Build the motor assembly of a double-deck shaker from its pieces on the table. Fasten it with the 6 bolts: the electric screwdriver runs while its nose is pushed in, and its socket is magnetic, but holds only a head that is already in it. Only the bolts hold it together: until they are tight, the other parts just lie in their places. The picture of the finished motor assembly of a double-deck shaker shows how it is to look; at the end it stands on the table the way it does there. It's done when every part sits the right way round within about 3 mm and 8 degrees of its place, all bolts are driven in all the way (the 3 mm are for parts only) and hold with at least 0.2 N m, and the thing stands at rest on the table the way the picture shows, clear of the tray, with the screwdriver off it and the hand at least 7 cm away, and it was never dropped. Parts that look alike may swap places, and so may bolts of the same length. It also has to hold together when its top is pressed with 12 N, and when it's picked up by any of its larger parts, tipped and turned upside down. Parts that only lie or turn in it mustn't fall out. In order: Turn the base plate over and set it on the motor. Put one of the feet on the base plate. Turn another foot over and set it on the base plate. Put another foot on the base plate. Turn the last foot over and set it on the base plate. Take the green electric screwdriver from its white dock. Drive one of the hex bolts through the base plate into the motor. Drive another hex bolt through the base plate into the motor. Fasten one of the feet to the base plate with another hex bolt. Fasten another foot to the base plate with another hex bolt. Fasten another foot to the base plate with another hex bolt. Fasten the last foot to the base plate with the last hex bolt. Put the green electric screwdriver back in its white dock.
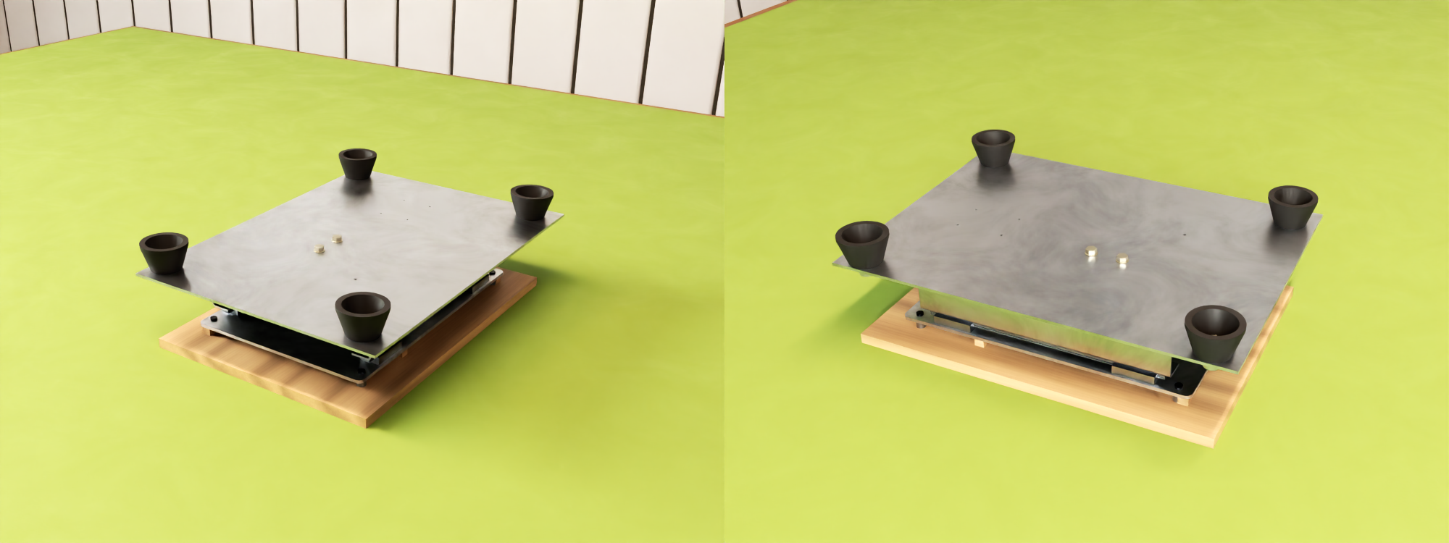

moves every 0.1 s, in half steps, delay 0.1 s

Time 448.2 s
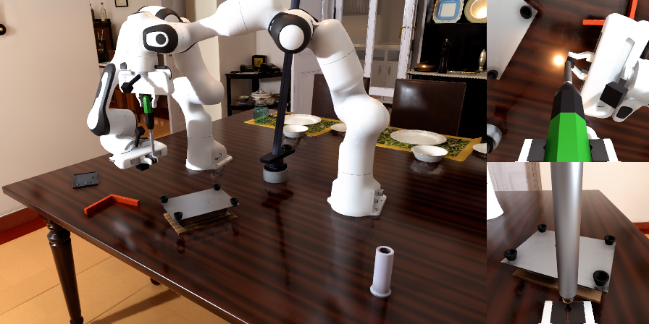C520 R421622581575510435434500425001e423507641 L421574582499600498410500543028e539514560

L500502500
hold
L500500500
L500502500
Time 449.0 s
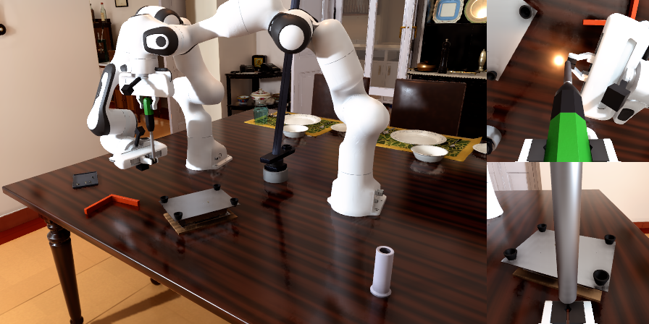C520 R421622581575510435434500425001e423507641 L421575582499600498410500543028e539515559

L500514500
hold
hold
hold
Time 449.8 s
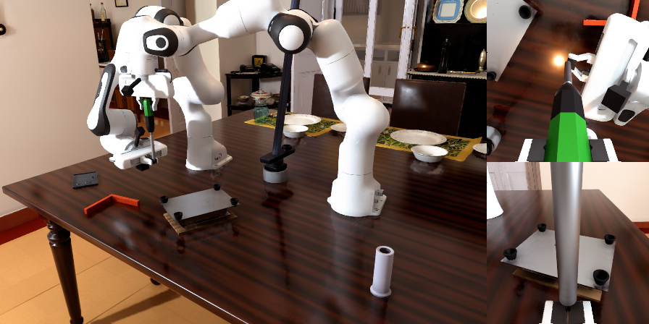C520 R421622581575510434434500425001e423507641 L421576582500600498410500543028e539515559

hold
hold
hold
hold
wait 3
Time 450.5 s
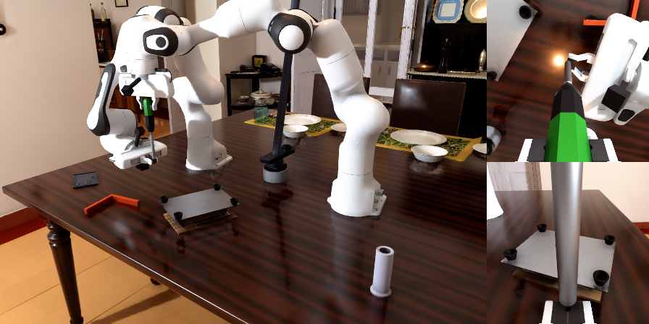C520 R421622581575510435434500425001e423507641 L421576582500600498410500543028e539515559

hold
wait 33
R500500500500500500519
hold
hold
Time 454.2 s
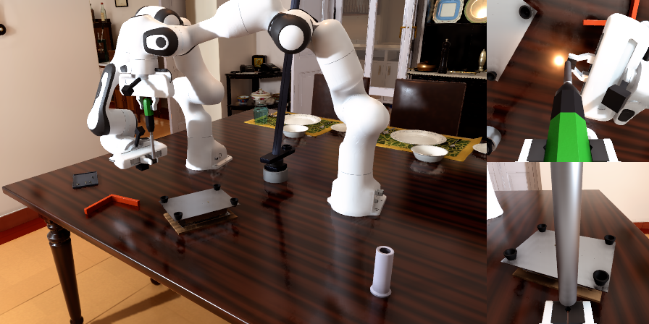C520 R421622581575510435434500425001e423507641 L421576582500600498410500543028e539515559

hold
R497500503 L501494499
R486498511 L501482499
R473496524499498501500 L510476493
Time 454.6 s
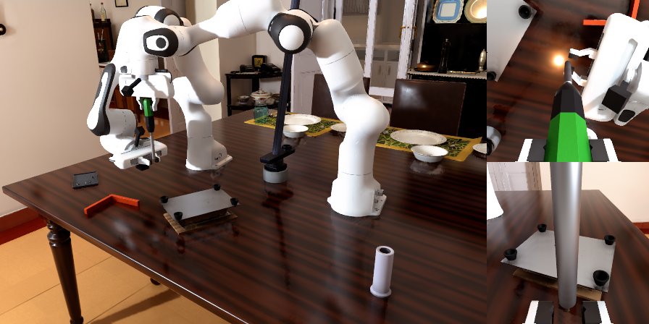C520 R421622581575510435434500425020e423507641 L421576582500600498410500543028e539515559

R455496543497496506500 L531484477
R451496552493492516500 L554500457
R461500551486486531500 L569510445
R479504544480478542500 L578514439
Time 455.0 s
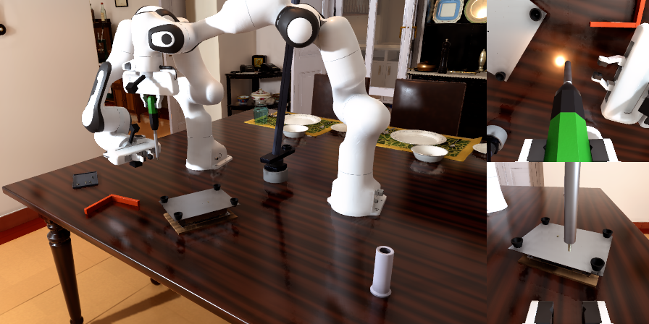C520 R413621589576513436436495423020e421507644 L427574577499600498410500543028e546509558

R483506540479474547500 L579514438
R483506537478474545500 L579516438
R483506537478472545500 L578522439
R480506537478470545500 L575530442
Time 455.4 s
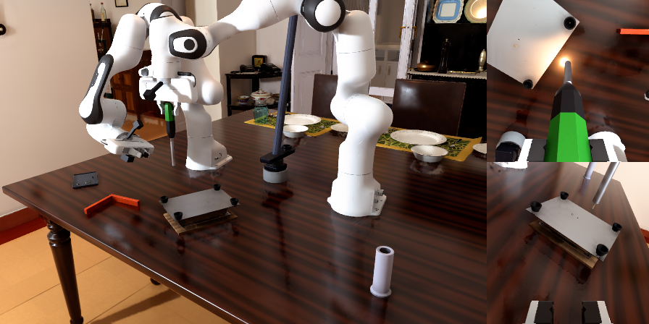C520 R408622598579528446456465417020e423504649 L443577564499600498410499544028e561501558

R477504534478468542500 L569544445
R476506535477468540494 L562554449499500499500
R475508534477466540500 L555558459
R472508534477464540500 L542552469
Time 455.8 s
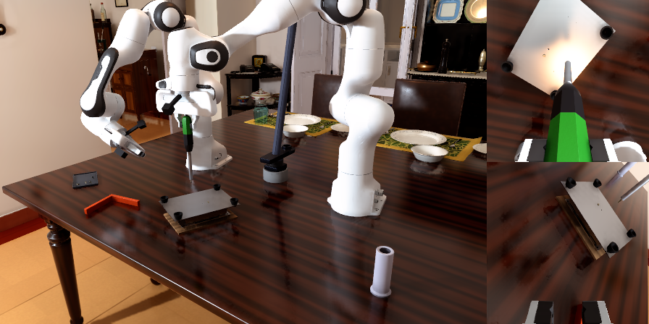C520 R404624606579544457489442420016e426502654 L458586553499600498410500544028e572498559

R469510531477462537500 L528540480499500499500
R466510531476462535500 L518526487
R465510530477460534500 L508510494
R462508530477460534500
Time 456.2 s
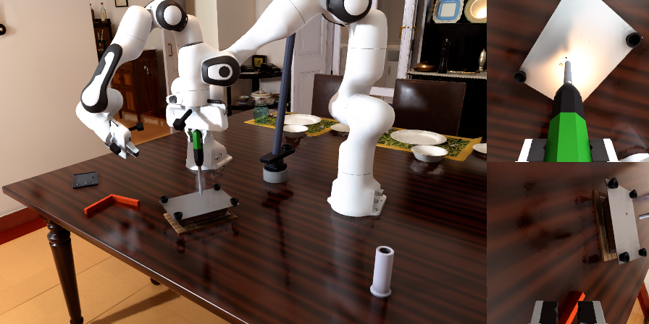C520 R397626613575559469528430434014e428500656 L465596548499600498410500544028e574497559

R460508526479460533500
R459508524480458531500
R459510521480456531500
R459512521479456530500
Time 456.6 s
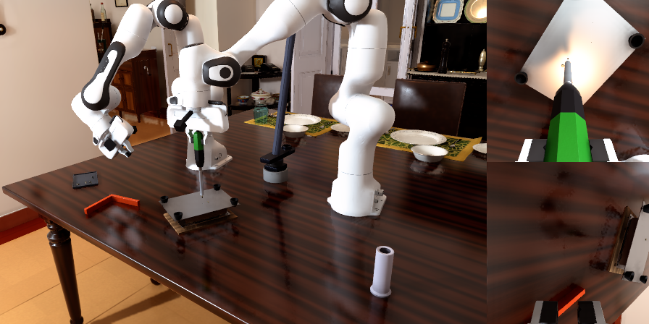C520 R389627619567572480561432459014e429500658 L465596547499600498410501544028e574497559

R458512520480456528500
R456514519482454527500
R455514514485454527500
R455512514485454527500
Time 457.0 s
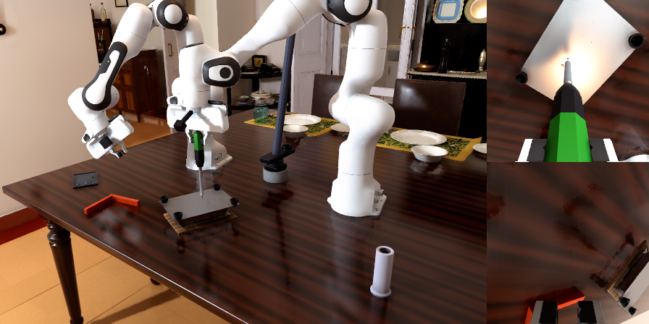C520 R380630623556582488582443494014e428500658 L465596547499600498410501544028e574497559

R453512513485452524500
R453514513485452524500
R455516511486450523500
R455514509487450524500
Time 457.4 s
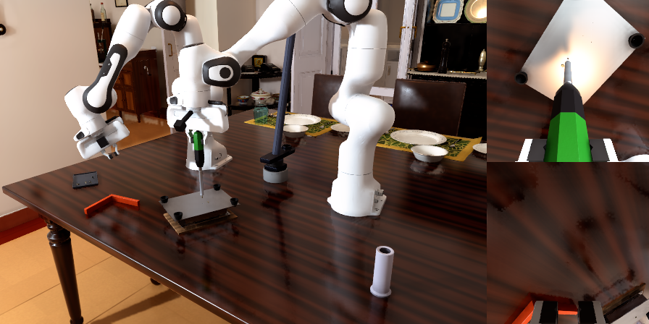C520 R370633626543590495587460530014e427501657 L465596547499600498410501544028e574497559

R455514506489450523500
R455514503489450523500
R456516502489450523500
R456514499490450521500
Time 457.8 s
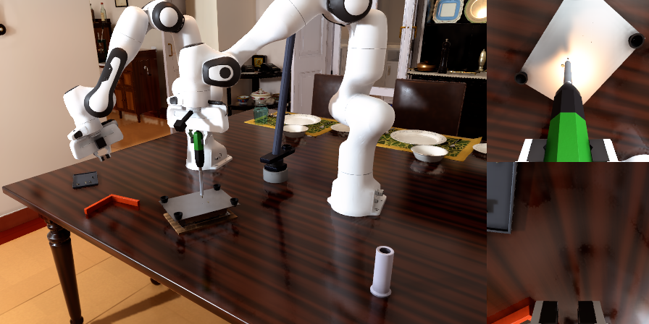C520 R360635627529596500574478564014e425502655 L465596547499600498410501544028e574497559

R456514499493450521500
R456516496493448521500
R458516494493448521500
R460522494494452520500
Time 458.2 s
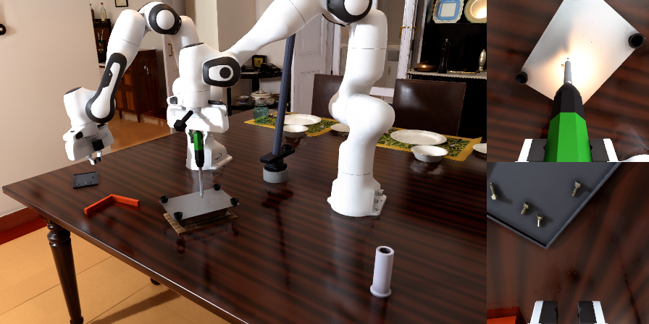C520 R351638627513599502546492589014e422504652 L465596547499600498410501544028e574497559

R465534496496460518500
R475548497497472511500e466528469
R487548499499486507500
R499536499
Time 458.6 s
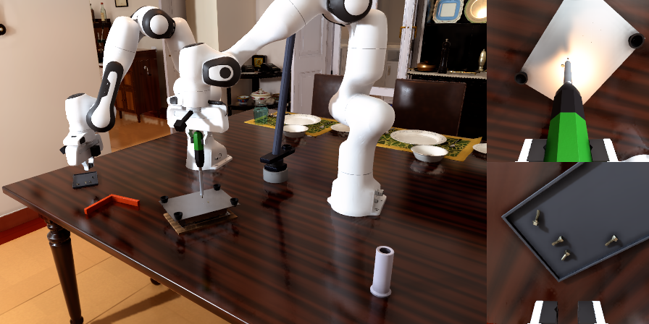C520 R344645626501600500517499599014e416508647 L465596547499600498410501544028e575497559

R501518501
R501506501
hold
hold
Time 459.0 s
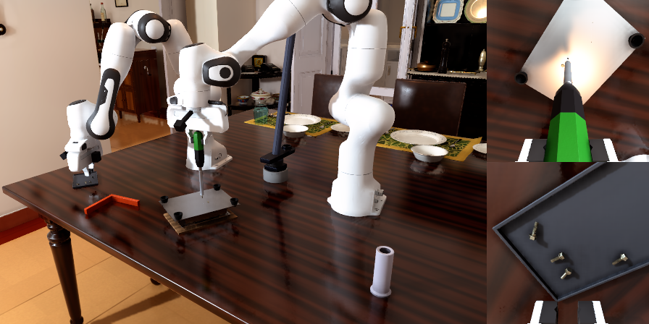C520 R343650626500600500516500599014e413511645 L465596547500600498410501544028e574497559

R499500499
hold
hold
hold
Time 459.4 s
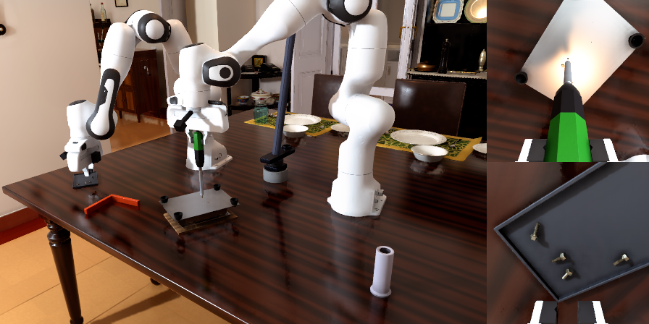C520 R343650626500600500516500599014e412511645 L465596547500600498410501544028e574497559

hold
hold
hold
hold
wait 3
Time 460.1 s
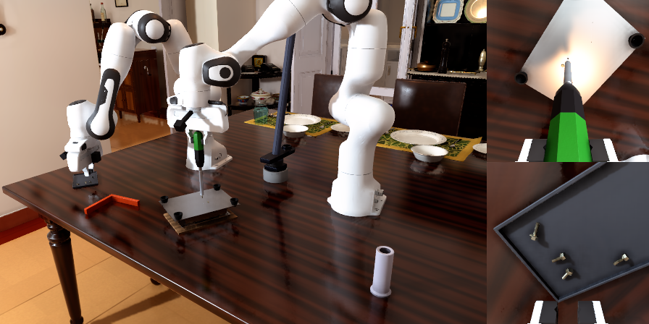C520 R343650626500600500516500599014e412511645 L465596547500600498410501544028e574497559

hold
hold
hold
hold
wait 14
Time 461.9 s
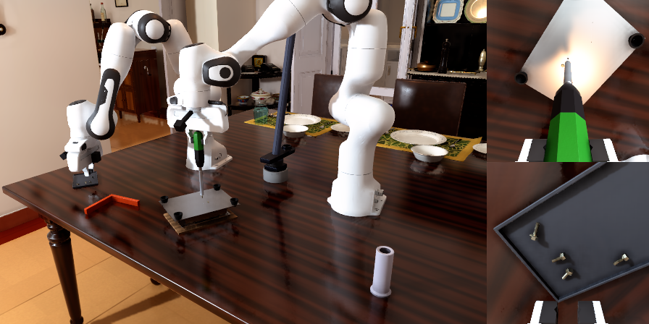C520 R343650626500600500516500599014e412511645 L465596547500600498410501544028e574497559

hold
hold
hold
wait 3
L500502500
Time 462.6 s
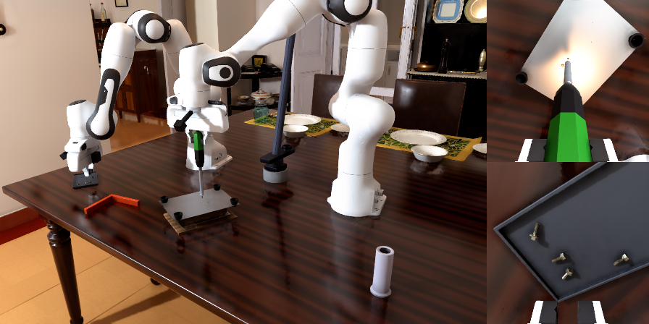C520 R343650626500600500516500599014e412511645 L465596547500600498410501544028e574497559

L500510500
L501516501
L501518501
L500514500
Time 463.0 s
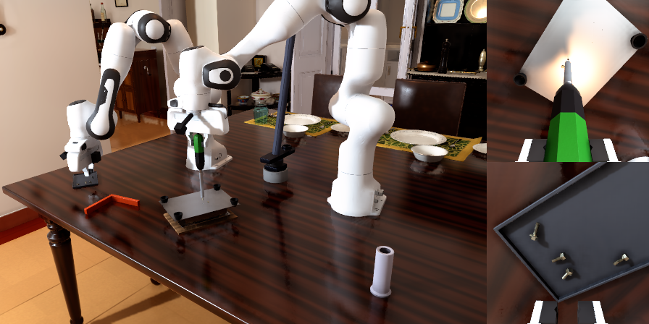C520 R343650626500600500516500599014e412511645 L465598548500600498410501544028e574497558

L500508500
L500502500
L499500501
L500502500
